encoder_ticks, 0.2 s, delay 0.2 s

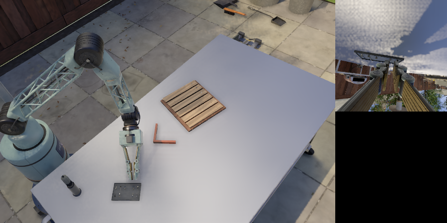R joints 14 51 124 -85 65 -5, 537 -443 41, -27 -87 -42, 96 -29 0, 12. Torso joints 10. Base. Camera 623 -1182 1404, 13 61 -78, 94 -33 -10
2209,2631,3463,1083,2792,1992,12,10,0,0,2048

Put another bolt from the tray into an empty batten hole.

2246,2639,3476,1021,2787,2013,12,10,0,0,2048
